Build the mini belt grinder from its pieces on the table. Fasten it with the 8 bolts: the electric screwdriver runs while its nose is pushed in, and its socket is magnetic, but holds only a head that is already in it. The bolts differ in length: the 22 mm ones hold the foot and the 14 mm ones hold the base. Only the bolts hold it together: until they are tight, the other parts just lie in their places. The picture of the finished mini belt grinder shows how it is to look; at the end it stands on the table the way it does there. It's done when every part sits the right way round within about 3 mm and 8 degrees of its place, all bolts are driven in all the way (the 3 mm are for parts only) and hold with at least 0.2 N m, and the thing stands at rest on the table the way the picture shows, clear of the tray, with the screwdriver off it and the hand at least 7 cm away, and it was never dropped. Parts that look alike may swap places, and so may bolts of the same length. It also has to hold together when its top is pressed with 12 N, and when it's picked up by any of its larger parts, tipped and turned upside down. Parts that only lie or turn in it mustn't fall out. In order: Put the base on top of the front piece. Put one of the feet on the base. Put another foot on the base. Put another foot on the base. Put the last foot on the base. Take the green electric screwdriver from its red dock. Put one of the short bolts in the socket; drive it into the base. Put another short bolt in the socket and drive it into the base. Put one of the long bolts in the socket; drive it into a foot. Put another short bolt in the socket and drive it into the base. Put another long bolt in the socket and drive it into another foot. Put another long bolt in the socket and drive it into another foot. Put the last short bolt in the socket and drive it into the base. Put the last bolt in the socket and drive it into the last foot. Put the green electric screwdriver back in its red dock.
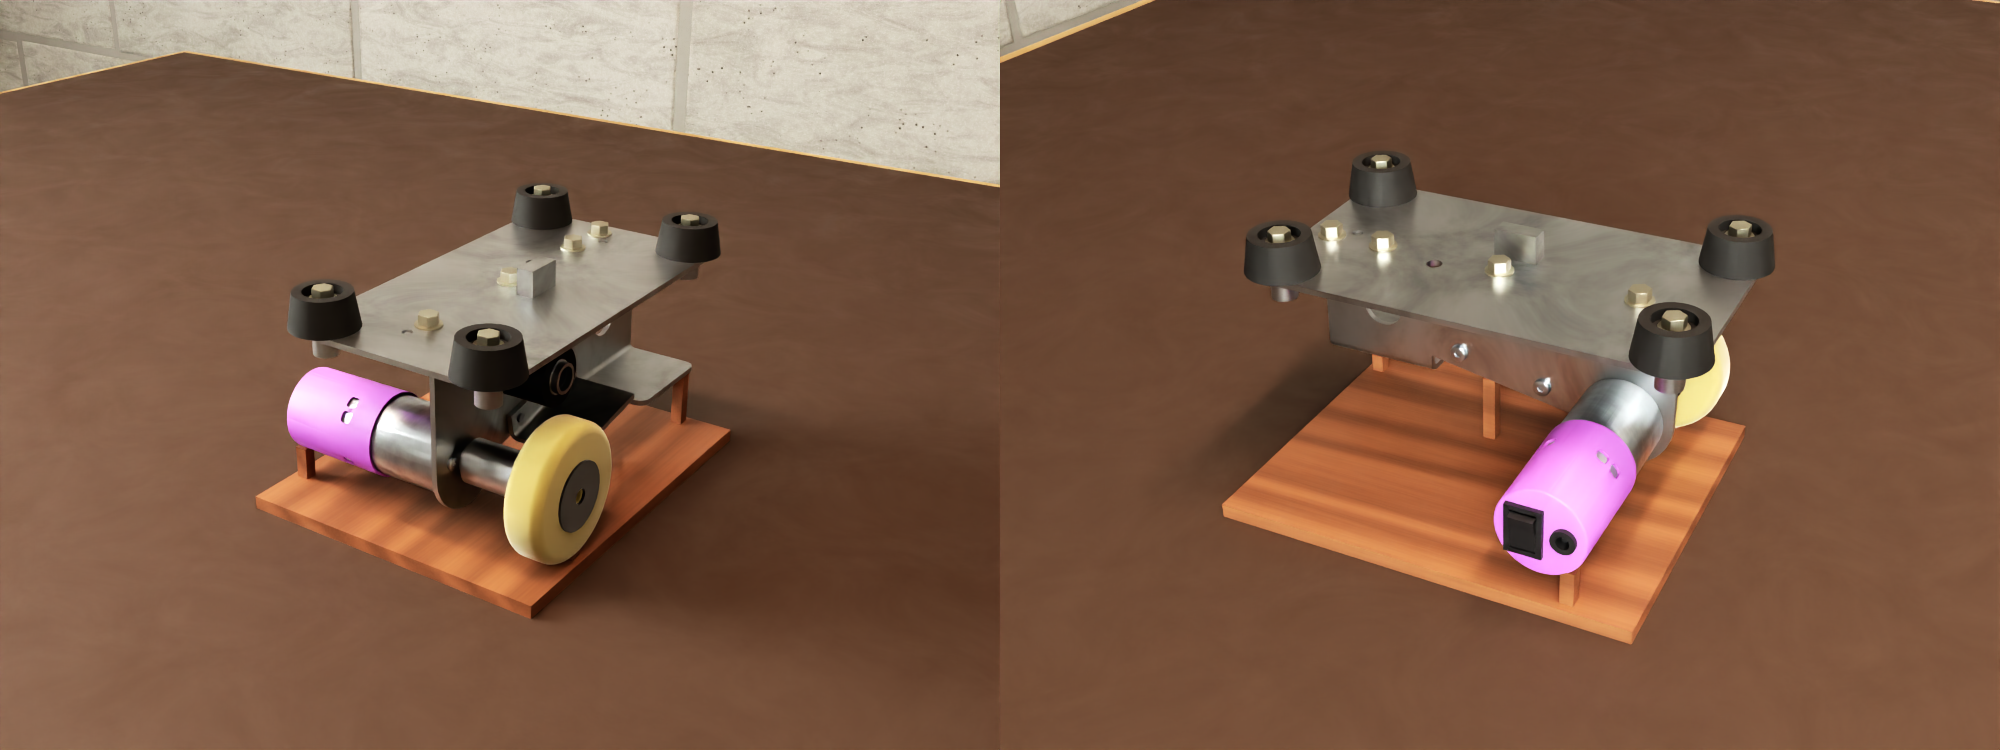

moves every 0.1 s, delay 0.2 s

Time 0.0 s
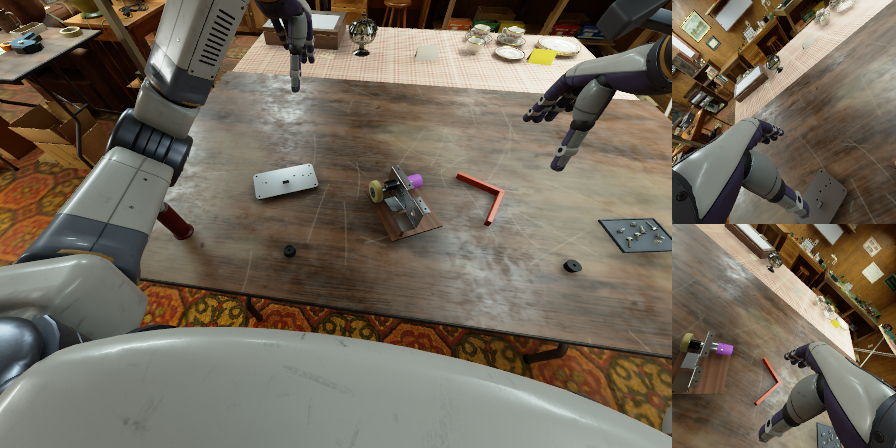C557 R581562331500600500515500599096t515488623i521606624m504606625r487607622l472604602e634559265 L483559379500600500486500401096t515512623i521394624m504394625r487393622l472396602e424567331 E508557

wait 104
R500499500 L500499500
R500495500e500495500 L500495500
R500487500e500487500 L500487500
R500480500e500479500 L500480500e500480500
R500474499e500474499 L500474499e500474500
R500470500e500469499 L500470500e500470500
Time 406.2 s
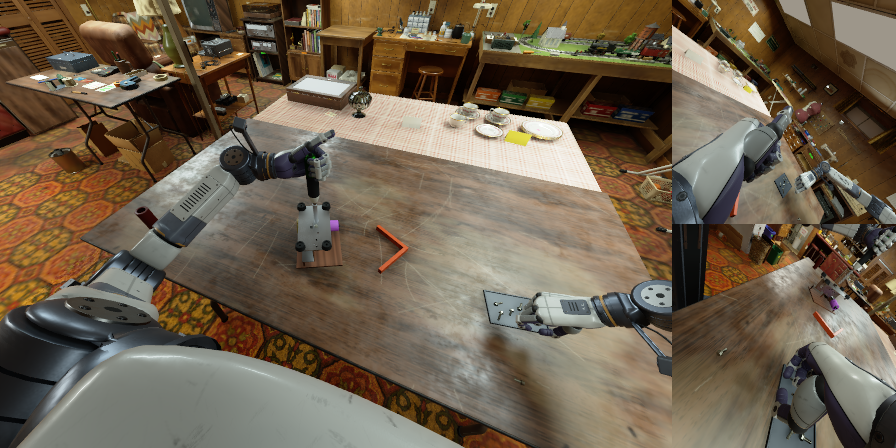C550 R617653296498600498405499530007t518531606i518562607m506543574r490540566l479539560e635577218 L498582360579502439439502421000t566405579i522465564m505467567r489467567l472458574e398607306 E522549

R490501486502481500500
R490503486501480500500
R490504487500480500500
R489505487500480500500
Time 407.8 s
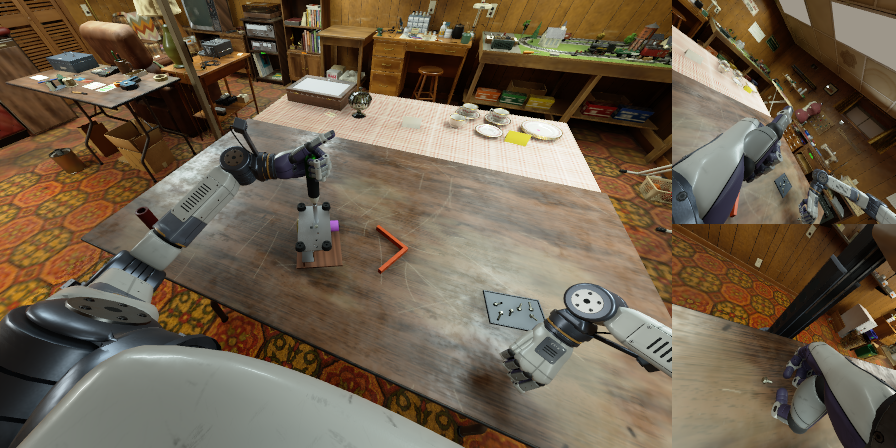C550 R602660275500600500425500434007t518531606i518562607m506543574r490540566l479539560e634580223 L498582360579502439439502421000t566405579i522465564m505467567r489467567l472458574e398607306 E522549

hold
hold
hold
hold
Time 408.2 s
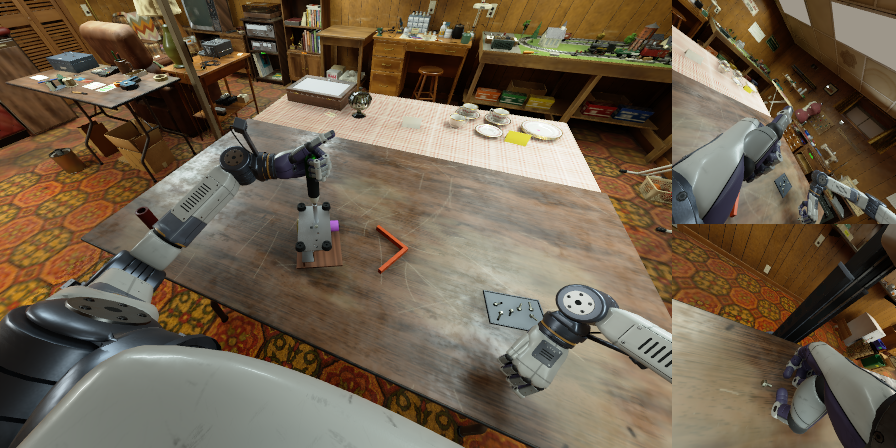C550 R601661274500600500429500429007t518531606i518562607m506543574r490540566l479539560e634581224 L498582360580503439439502421000t566405579i522465564m505467567r489467567l472458574e398607306 E522549

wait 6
R500501499
R503505497500502500500
R505509494501504499500
R506510494
R504509496
R502508498
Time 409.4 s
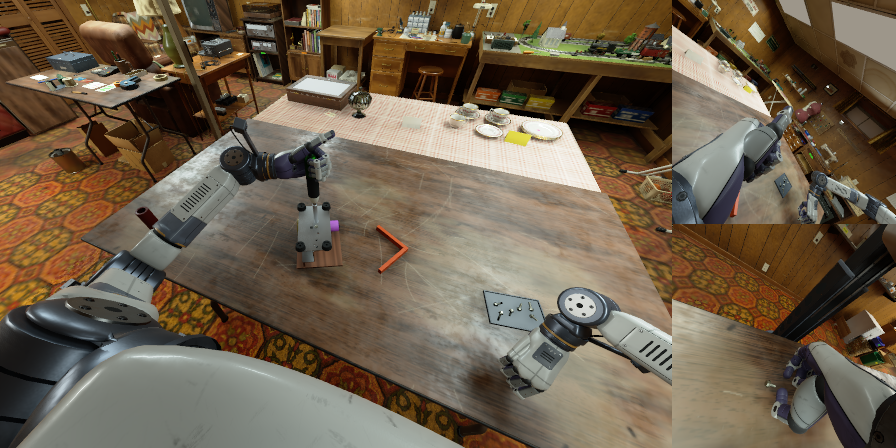C550 R602662273500600500427500431007t518531606i518562607m506543574r490540566l479539560e634581222 L498582360580502439439502421000t566405579i522465564m505467567r489467567l472458574e398607306 E522549

R500507499
R500506500
R500505501
R500504500
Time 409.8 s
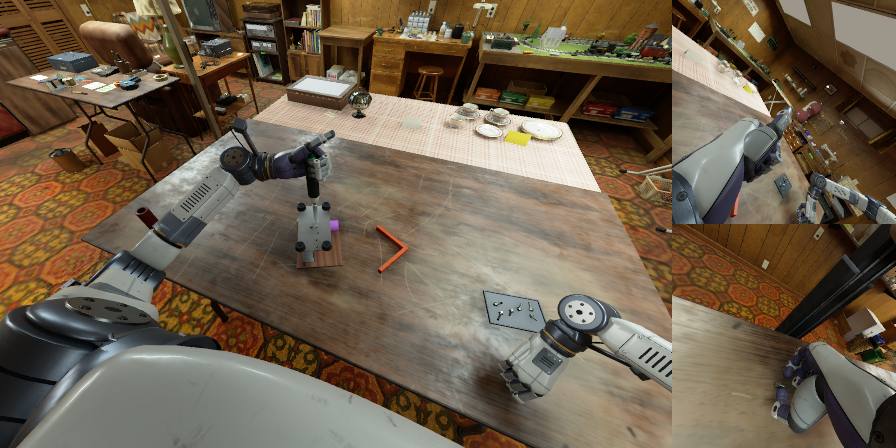C550 R603666272501600501427501432007t518531606i518562607m506543574r490540566l479539560e634582222 L498582360580503439439502421000t566405579i522465564m505467567r489467567l472458574e398607306 E522549

R499504500
hold
hold
Rt500502500i499500501
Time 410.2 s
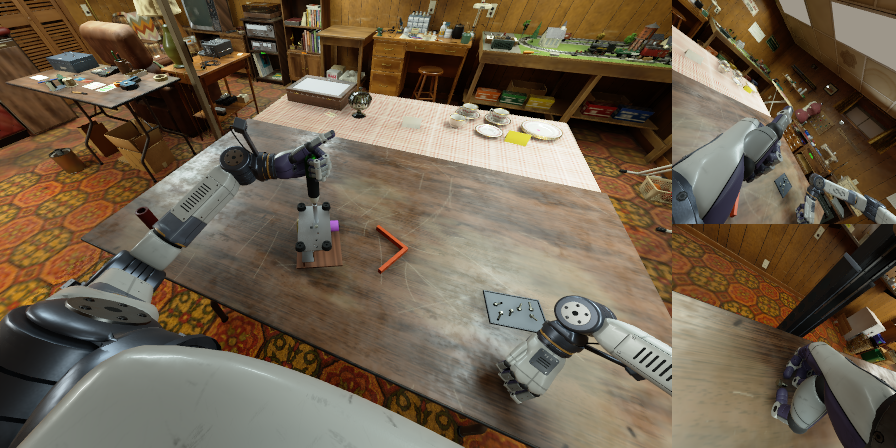C550 R603668272500600501427501432006t518531606i518562607m506543574r490540566l479539560e633583222 L498582360580503439439502421000t566405579i522465564m505467567r489467567l472458574e398607306 E522549

Rt500503499i500499500m500500499l500500499
Rt500505498i500496499m500500497r500500497l500500498
Rt501506497i501495498l501500497
Rt500505498m500500497r500500497
